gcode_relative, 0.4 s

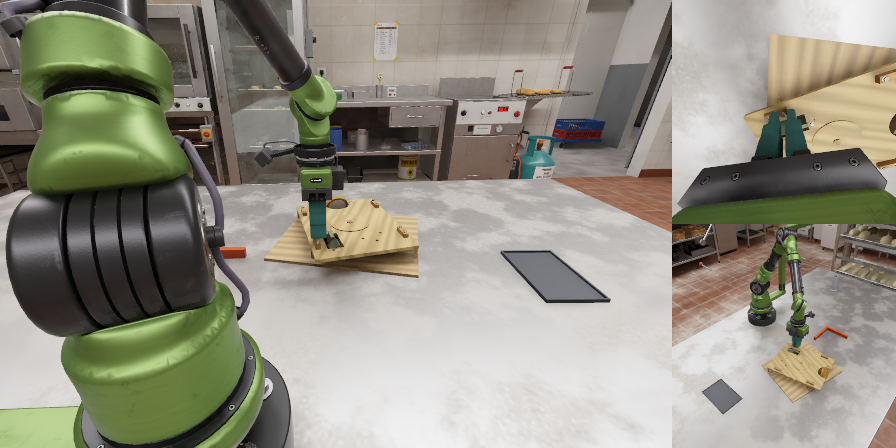R 340 -103 63, 0 0 -100, 100 4 0, 11. Camera -174 -122 314, 90 -2 -43, -3 -100 -1

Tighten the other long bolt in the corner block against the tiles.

G91 G1 X-0.3 Y-1.0 Z7.4 A0.0 B0.0 C-0.5 S10.9
